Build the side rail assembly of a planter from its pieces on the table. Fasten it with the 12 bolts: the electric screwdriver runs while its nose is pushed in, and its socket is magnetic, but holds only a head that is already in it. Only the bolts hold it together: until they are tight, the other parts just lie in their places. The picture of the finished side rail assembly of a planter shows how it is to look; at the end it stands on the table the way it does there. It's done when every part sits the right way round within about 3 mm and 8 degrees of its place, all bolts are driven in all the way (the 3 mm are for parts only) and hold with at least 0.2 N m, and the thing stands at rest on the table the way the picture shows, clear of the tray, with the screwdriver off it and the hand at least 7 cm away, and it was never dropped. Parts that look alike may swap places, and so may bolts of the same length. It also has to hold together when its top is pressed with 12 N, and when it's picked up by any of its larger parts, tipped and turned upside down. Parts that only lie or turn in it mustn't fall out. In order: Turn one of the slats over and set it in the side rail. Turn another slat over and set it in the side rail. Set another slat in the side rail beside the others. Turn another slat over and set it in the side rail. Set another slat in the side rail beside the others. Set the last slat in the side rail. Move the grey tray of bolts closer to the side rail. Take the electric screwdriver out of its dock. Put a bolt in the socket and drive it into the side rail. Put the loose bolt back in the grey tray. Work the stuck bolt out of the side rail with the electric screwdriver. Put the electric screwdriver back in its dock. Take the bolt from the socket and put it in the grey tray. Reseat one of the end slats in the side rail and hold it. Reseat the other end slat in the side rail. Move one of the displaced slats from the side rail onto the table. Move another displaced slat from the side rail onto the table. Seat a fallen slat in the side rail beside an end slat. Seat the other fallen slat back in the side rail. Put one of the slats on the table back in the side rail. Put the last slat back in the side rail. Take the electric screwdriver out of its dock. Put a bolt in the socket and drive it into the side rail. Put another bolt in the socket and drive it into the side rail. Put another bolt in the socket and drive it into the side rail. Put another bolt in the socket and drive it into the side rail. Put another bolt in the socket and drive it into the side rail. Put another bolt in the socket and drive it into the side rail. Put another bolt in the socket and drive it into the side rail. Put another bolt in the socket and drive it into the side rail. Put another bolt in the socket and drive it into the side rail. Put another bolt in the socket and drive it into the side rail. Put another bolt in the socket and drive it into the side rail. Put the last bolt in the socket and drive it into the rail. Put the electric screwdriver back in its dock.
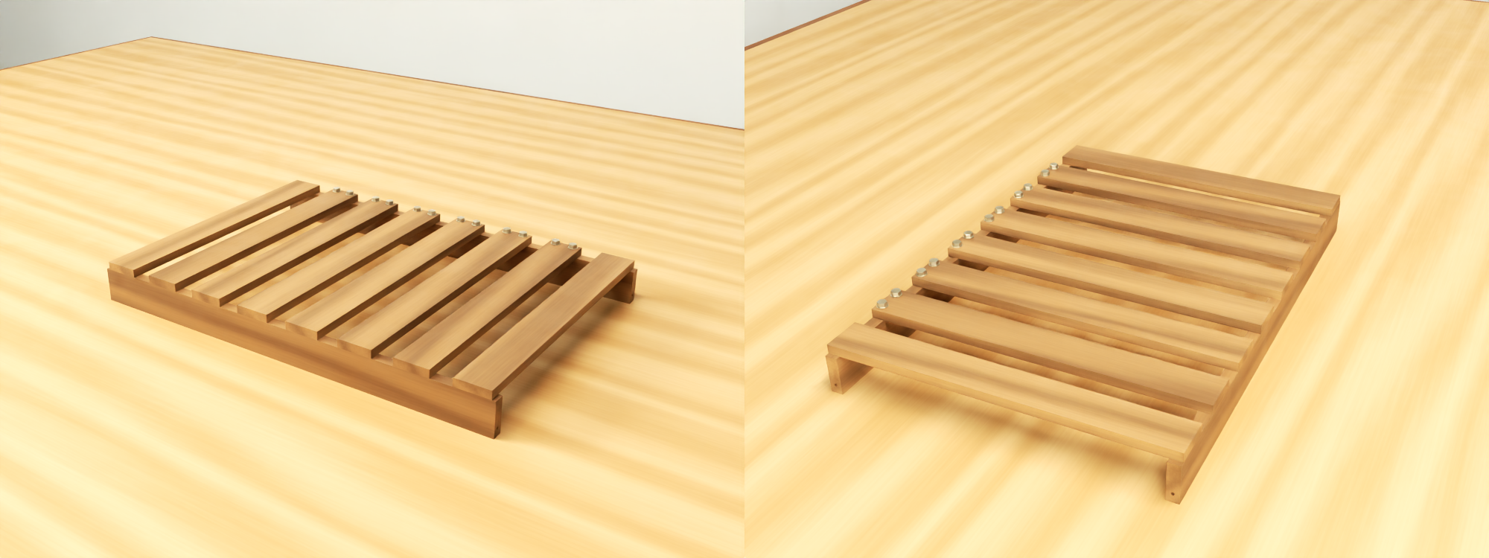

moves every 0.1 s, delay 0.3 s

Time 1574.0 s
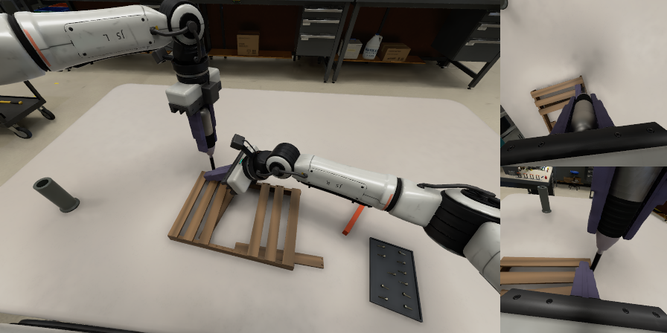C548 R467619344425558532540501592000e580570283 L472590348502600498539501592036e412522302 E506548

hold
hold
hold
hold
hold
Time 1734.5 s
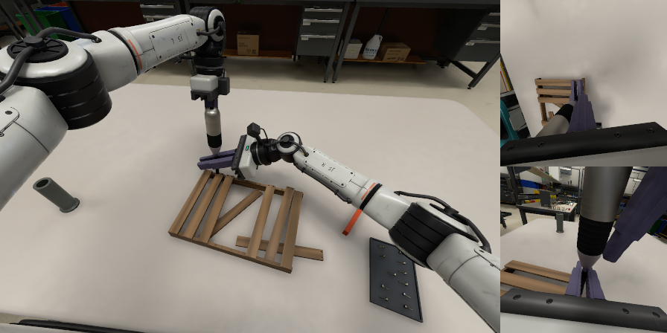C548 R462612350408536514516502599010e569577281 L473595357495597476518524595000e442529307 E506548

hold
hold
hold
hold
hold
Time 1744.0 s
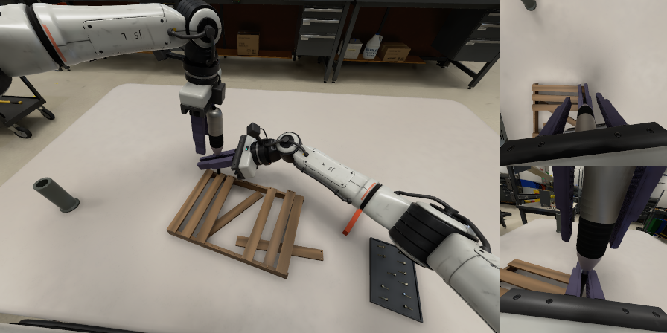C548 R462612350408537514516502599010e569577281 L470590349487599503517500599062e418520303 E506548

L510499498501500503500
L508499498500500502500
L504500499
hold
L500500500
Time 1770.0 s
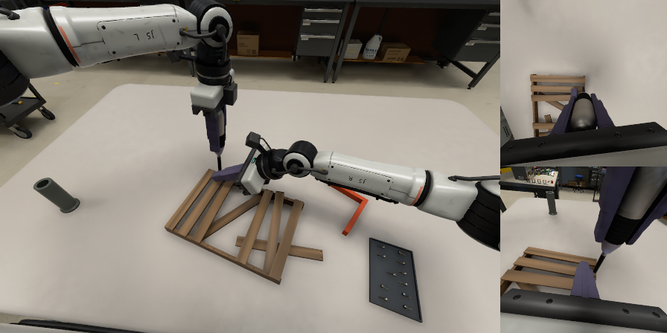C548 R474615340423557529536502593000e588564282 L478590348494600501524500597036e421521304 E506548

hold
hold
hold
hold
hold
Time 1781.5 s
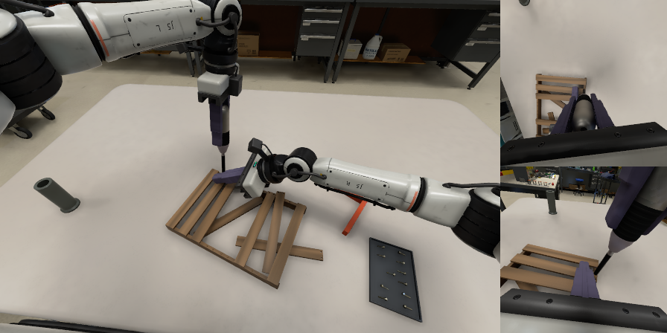C548 R474618341421554529535501594000e588567281 L480588351490599492524510597036e430521306 E506548

hold
hold
hold
hold
hold
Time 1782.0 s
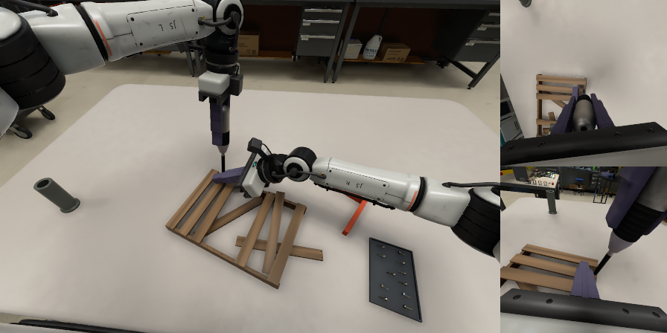C548 R474618341421555529535501594000e588567281 L479588351489599493524510597036e431521306 E506548

hold
hold
L500500499
L500499499
hold
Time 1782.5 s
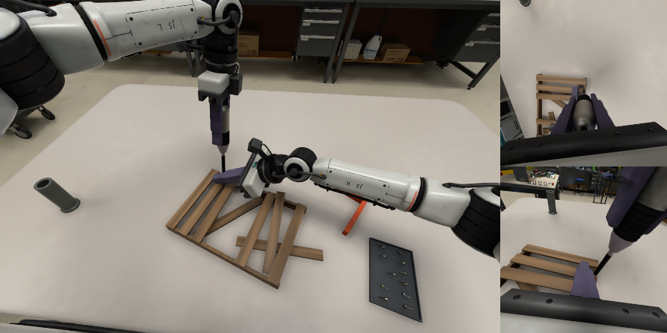C548 R474618341421555529535501594000e588567281 L480588351490599492524510597036e431521306 E506548

hold
hold
hold
hold
hold
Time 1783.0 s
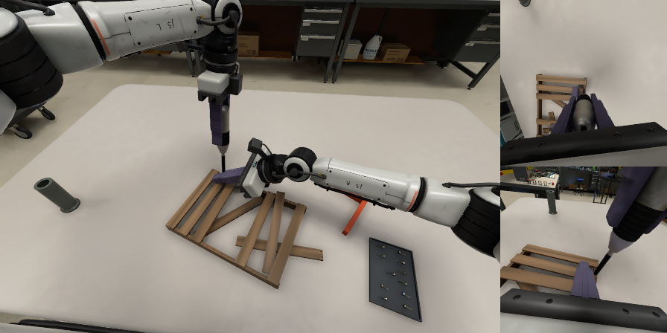C548 R474618341421555529535501594000e588567281 L480588351490599492524510597036e431521306 E506548

hold
hold
L499502499
L499501499
L500501499
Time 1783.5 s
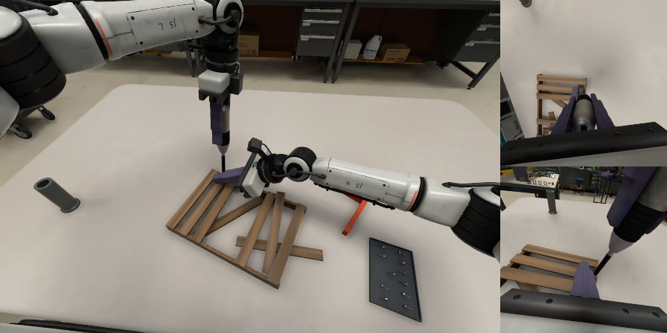C548 R474618341421555529535501594000e588567281 L480588351489599492524510597035e431521306 E506548

hold
hold
hold
hold
hold
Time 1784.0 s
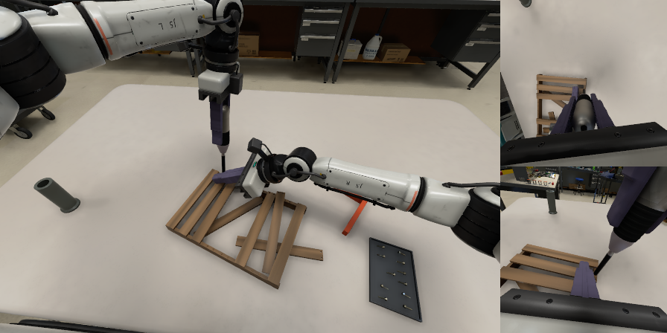C548 R474618341421555529535501594000e588567281 L480588351490599493524509597036e431521306 E506548

hold
hold
hold
L499501501
L500501501
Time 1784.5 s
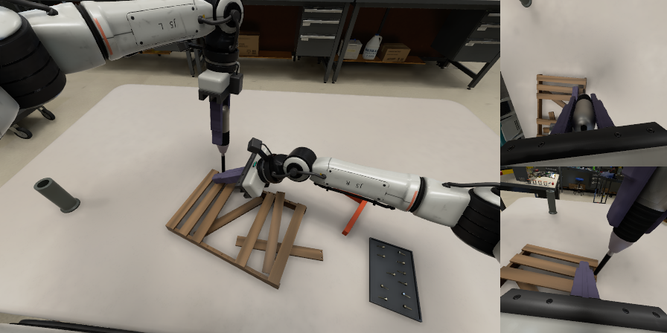C548 R474618341421555529535501594000e588567281 L480588351489599492524510597036e431521306 E506548

hold
hold
hold
L500502500
L500501499
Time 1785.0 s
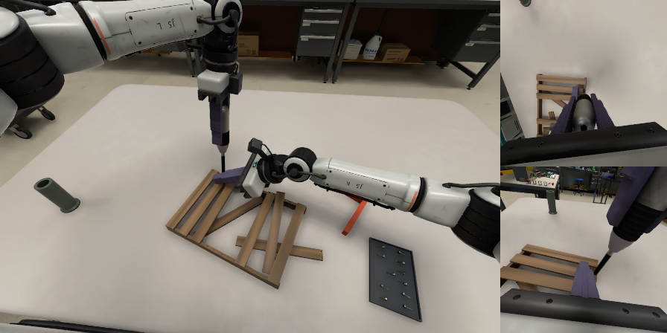C548 R474618341421555529535501594000e588567281 L480587351490599492524510597036e431521306 E506548

hold
hold
hold
hold
hold
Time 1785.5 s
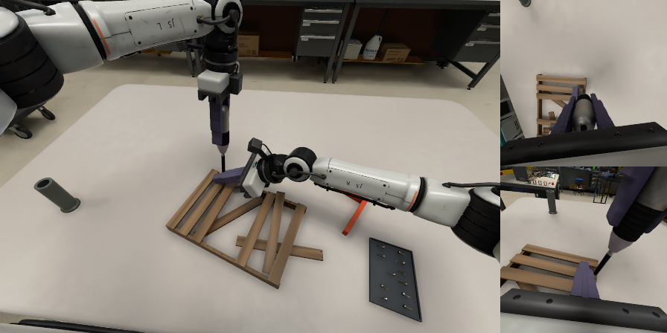C548 R474618341421555529535501594000e588567281 L480588351490599493524509597036e431521306 E506548

hold
hold
hold
hold
hold
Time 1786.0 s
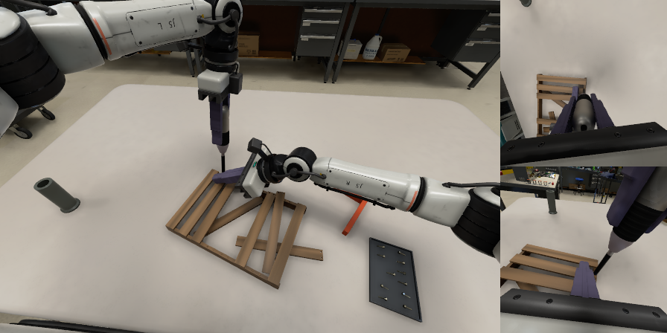C548 R474618341421555529535501594000e588567281 L480587351490599492524510597035e431521306 E506548

hold
hold
L500502500
L500501500
hold
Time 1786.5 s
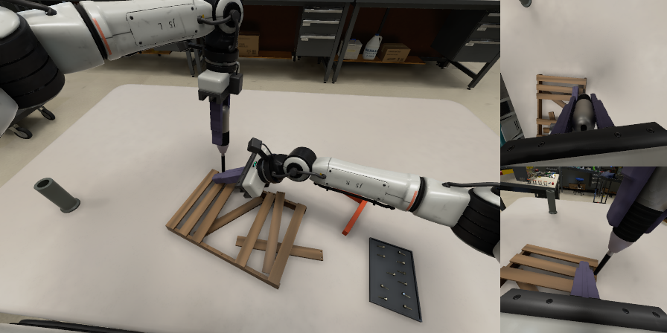C548 R474618341422555529535501594000e588567281 L480587351489599492524510596036e431521306 E506548

hold
hold
hold
hold
hold
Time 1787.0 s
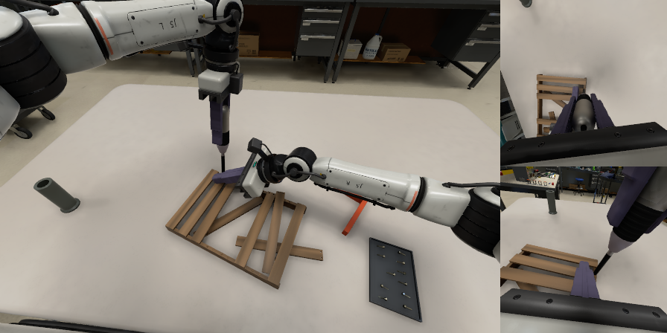C548 R474618341421555529535501594000e587567281 L480587351489599492524510596036e431521306 E506548

L500501500
hold
hold
hold
hold
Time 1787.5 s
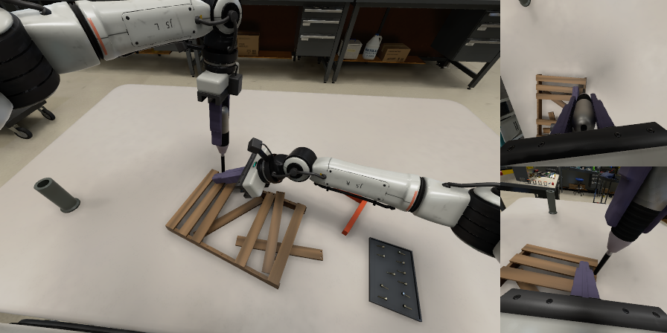C548 R474618341421555529535501594000e587567281 L479587351490599493525509596036e430521306 E506548

L500502500
L500501501
L500502500
L500501500
hold
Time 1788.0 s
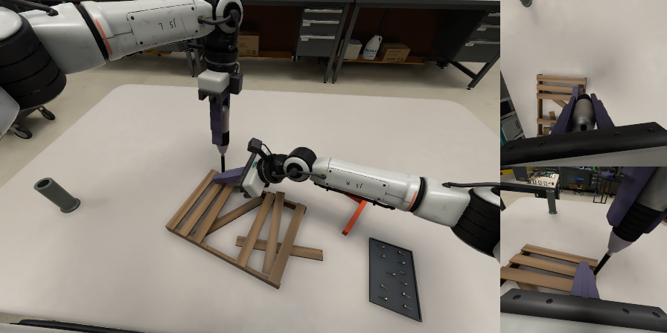C548 R474618341421555529535501594000e588567281 L480587351490599492524511596036e431521306 E506548

hold
L500502500
L500501500
hold
L500501501
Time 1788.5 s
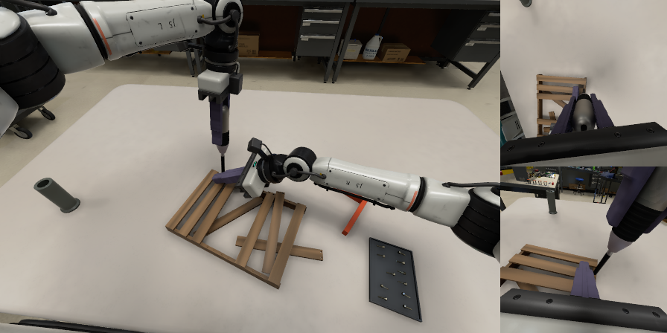C548 R474618341421555529535501594000e587567281 L480588351490599492524510596036e431521306 E506548

hold
hold
hold
L500502500
L500500501
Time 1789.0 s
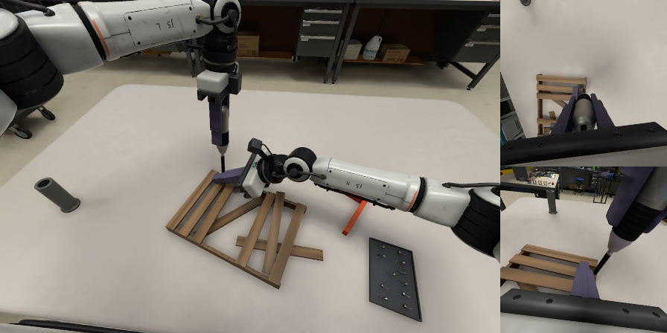C548 R474618341422555529535501594000e588567281 L480588351491599491524511596036e431521306 E506548

hold
L500501501
hold
hold
hold
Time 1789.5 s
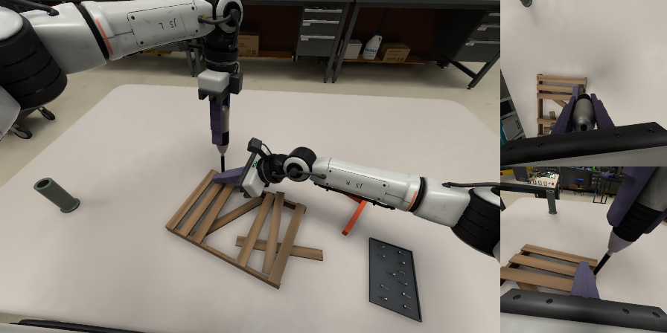C548 R474618341421555529535501594000e587567281 L480587351490599491524511596036e432521306 E506548

L500502500
L499501500
hold
hold
hold
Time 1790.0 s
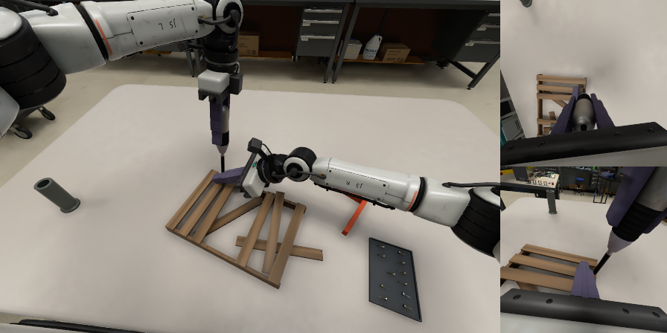C548 R474618341422555529535501594000e588567281 L479588351490599492524510596036e431521306 E506548

hold
hold
hold
L500501500
hold
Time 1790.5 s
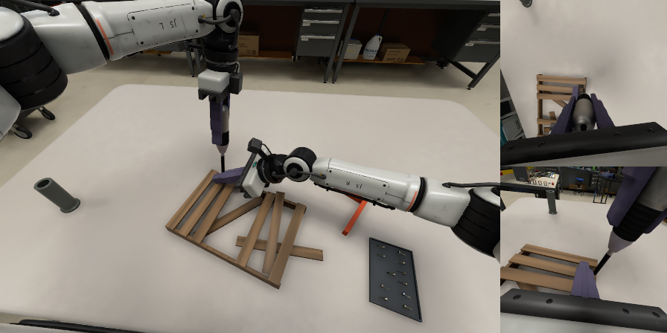C548 R474618341421555529535501594000e588567281 L480588351489599492524511596036e432521306 E506548

hold
hold
hold
hold
hold
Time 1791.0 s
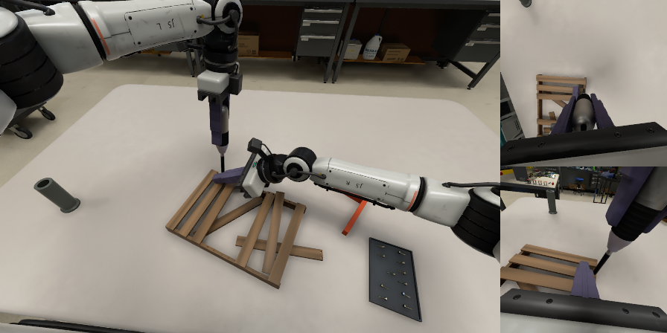C548 R474618341421555529535501594000e587567281 L479587351490599492524510596036e431521306 E506548

hold
hold
hold
hold
hold
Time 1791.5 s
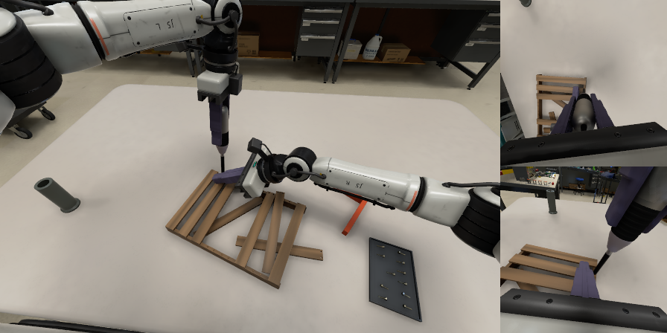C548 R474618341422555529535501594000e588567281 L479587351490599492524510596036e430521306 E506548

hold
L500502501
L500501500
L500501500
hold
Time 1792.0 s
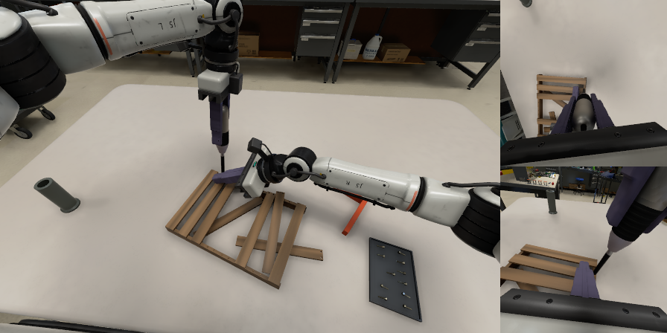C548 R474618341421555529535501594000e588567281 L480587351490599491524511596035e431521306 E506548

hold
hold
hold
hold
hold
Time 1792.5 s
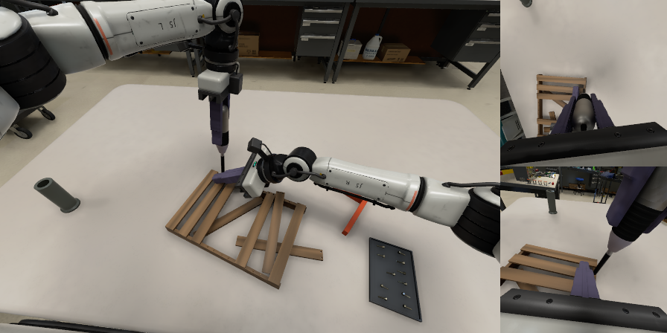C548 R474618341421555529535501594000e588567281 L480587351490599491524511596036e431521306 E506548

hold
L500502501
L500501502
hold
hold
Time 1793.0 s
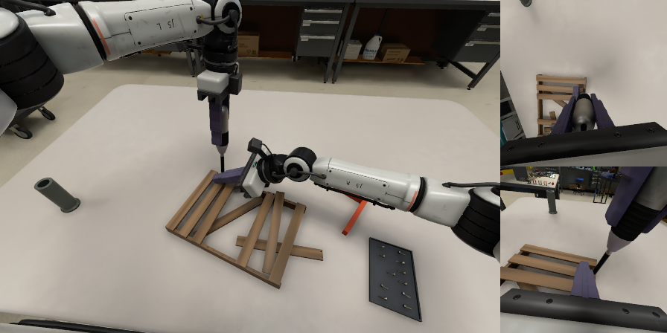C548 R474618341421555529535501594000e588567281 L479587350490599492524510596036e431521306 E506548

hold
L501501502
hold
hold
hold
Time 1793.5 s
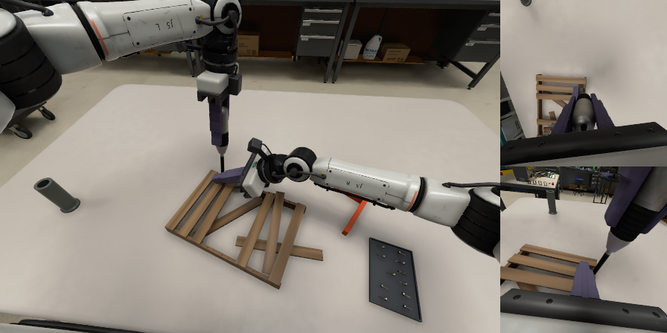C548 R474618341421555529535501594000e588567281 L479587350490599492525510596036e430521306 E506548

hold
hold
hold
hold
hold
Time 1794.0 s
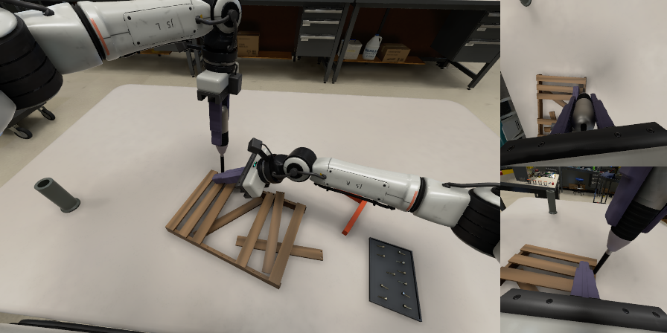C548 R474618341421555529535501594000e588567281 L479587351490599491524511596036e430521306 E506548

L500502502
L500501502
hold
hold
hold
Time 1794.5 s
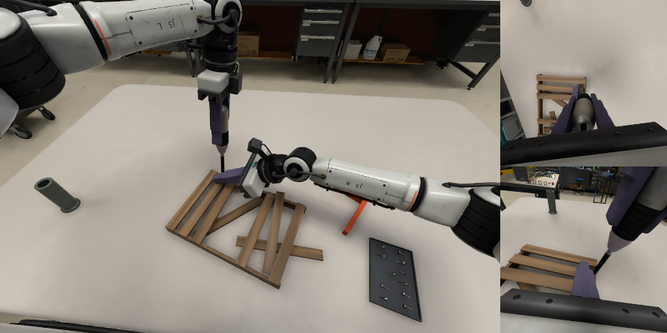C548 R474618341421555529535501594000e588567281 L480587351490599491524511596036e431521306 E506548

hold
hold
L500502501
L500501500
L500501500
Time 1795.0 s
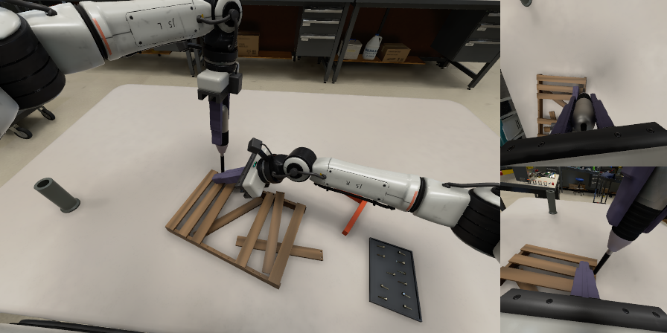C548 R474618341421555529535501594000e588567281 L480587351490599491524511596035e431521306 E506548

hold
hold
hold
hold
hold
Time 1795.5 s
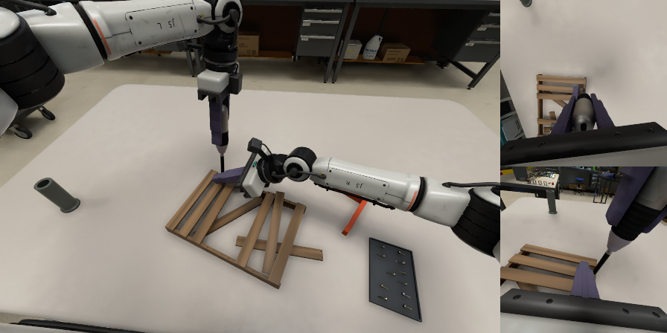C548 R474618341421555529535501594000e587567281 L479587351490599492524511596036e431521306 E506548

hold
hold
hold
hold
hold
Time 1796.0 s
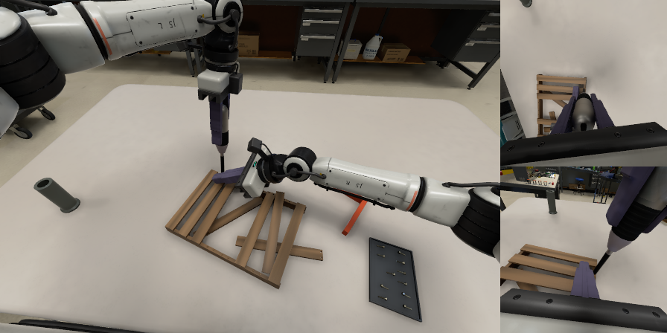C548 R474618341421555529535501594000e587567281 L479587351490599492524511596035e431521306 E506548

hold
hold
hold
hold
hold
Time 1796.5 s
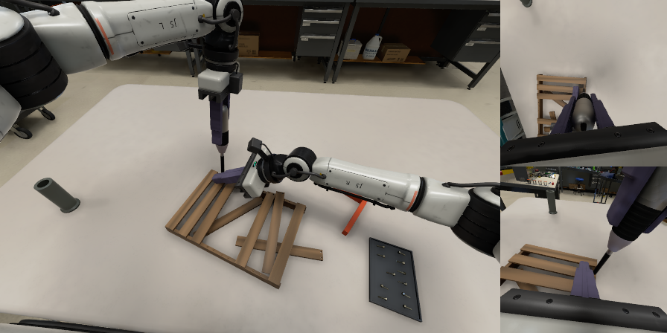C548 R474618341421555529535501594000e588567281 L480587351490599491524511596036e432521306 E506548

hold
hold
hold
hold
hold
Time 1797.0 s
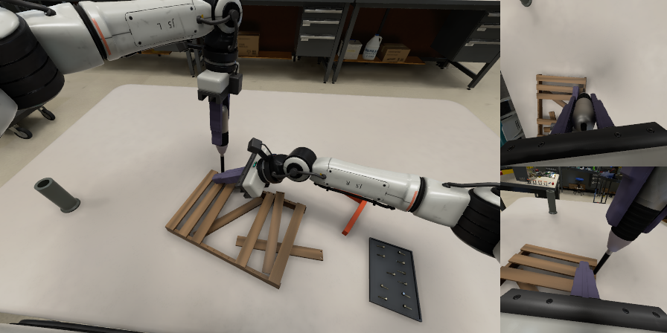C548 R474618341421555529535501594000e588567281 L479587351490599492524510596036e431521306 E506548

hold
hold
hold
R502514498 L499501500501500500500
L499502500501500499500
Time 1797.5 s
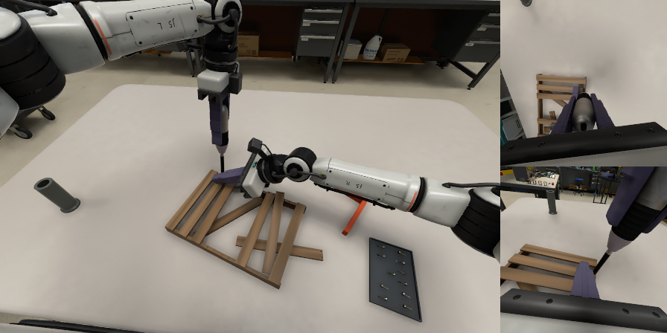C548 R474618341421555529535501594000e588567281 L480587351490599491524511596036e431521306 E506548

R503515498 L499501500
R502516498 L499502499501500499500
R502517498 L498502498502500499500
R502518498 L499502499501499499500
R503519498 L499502499502500499500
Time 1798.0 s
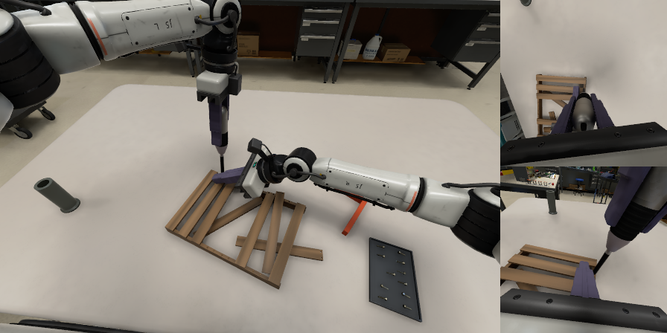C548 R474618341421554529535501594000e587567281 L479588350491599494525508597036e430521306 E506548

R503520497 L498501499
L498502500501500499500
L498502500501500499500
L499502500501500499500
L499502502
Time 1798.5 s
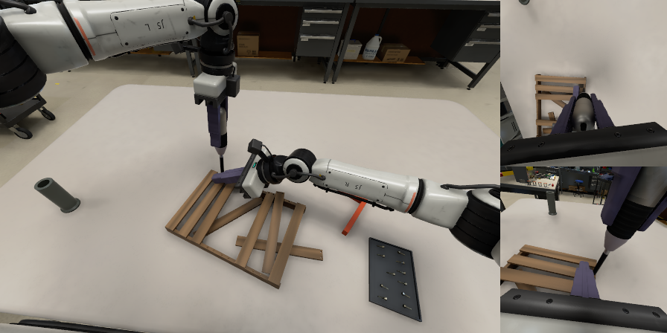C548 R473619342421553530535501594000e587567281 L479587349492600496525506597036e426520305 E506548

hold
hold
hold
hold
hold
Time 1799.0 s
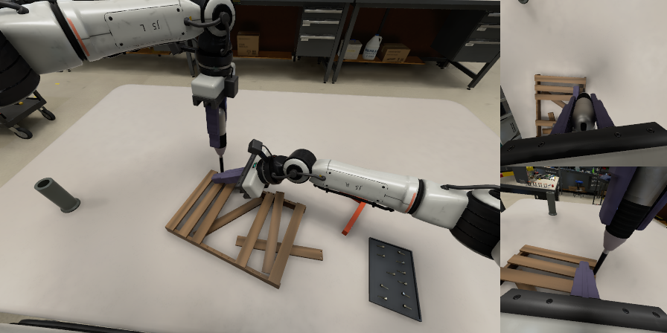C548 R473619341421553530535501594000e587568281 L479587349492600497525504597036e424520305 E506548

hold
hold
hold
hold
hold
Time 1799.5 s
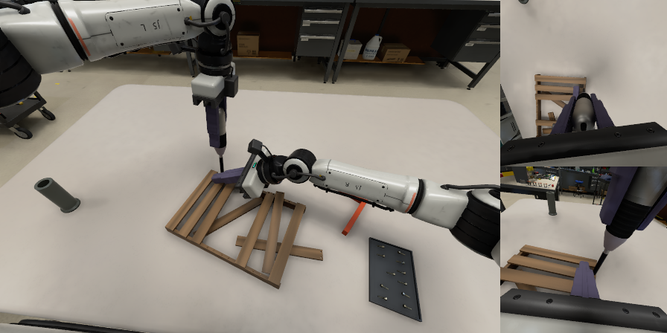C548 R473619341421553530535501594000e587568281 L479587349492600496524505597035e425520305 E506548

hold
hold
hold
hold
hold
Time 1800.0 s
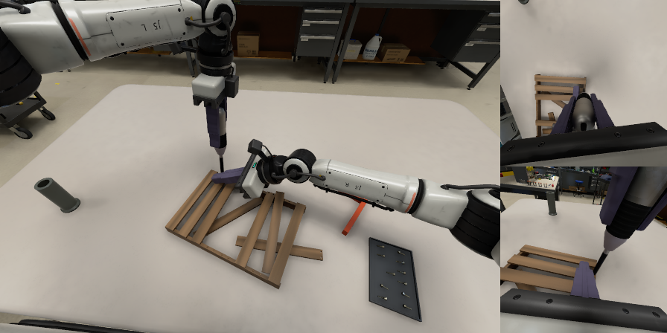C548 R473619341421553530535501594000e587568281 L479587349492600497525505597036e425520305 E506548

hold
hold
hold
hold
hold
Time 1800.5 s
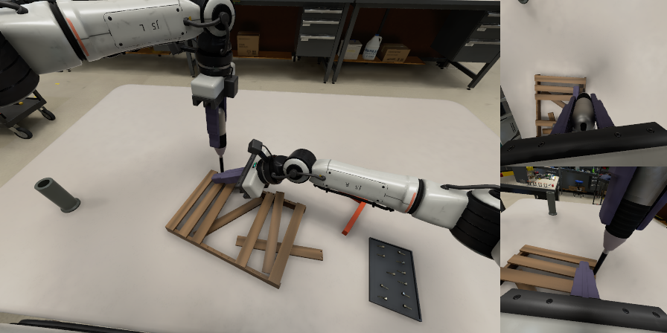C548 R473619341421553530535501594000e587568281 L478587349493600497525505597036e424520305 E506548

hold
hold
hold
hold
hold
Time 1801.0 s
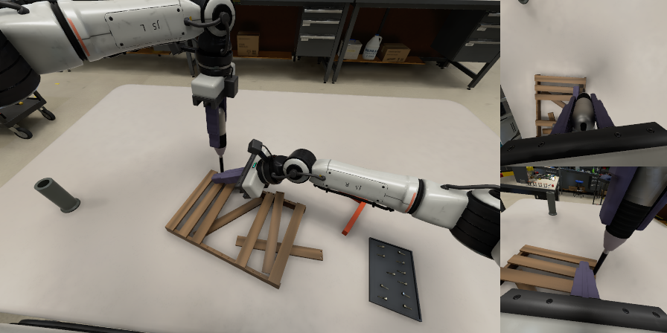C548 R473619341421553530535501594000e587568281 L478587349492600497524505597036e424520305 E506548

hold
L500503501
L500502501
L500503502
L500502502
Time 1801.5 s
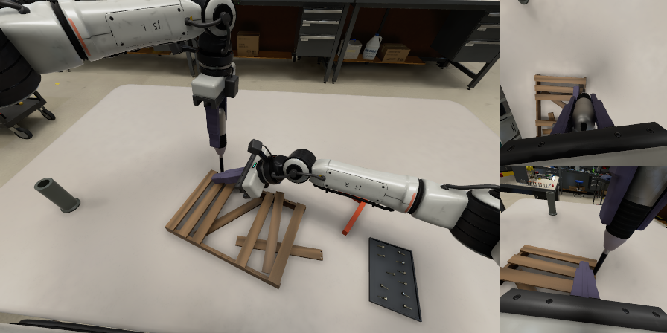C548 R473619341421553530535501594000e587568281 L478587349492600497524505597036e425520305 E506548

hold
hold
L499504501
L500502502
hold
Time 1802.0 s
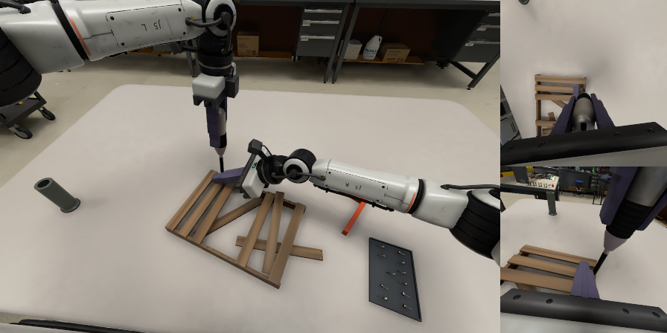C548 R473619341421553530535501594000e587568281 L479587349492600497524505597036e425520305 E506548

hold
hold
hold
L500503501500500500515
L500503502500500500510
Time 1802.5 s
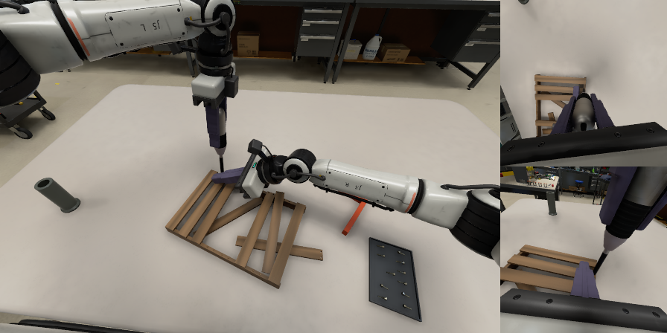C548 R473619341421553530535501594000e587568281 L478587349492600497524505597036e424520305 E506548

hold
hold
hold
hold
L500501501500500499500
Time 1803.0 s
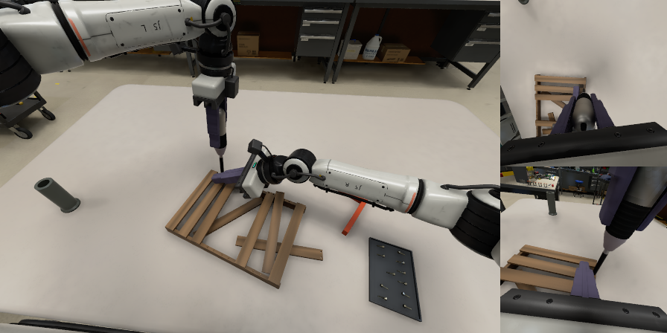C548 R473619341421553530535501594000e587568281 L479587349492600497525505597036e425520305 E506548

L500503500500504498500
L501507500499510498500
L502508499499513498500
L502508499500513498500
L501506499500508498500
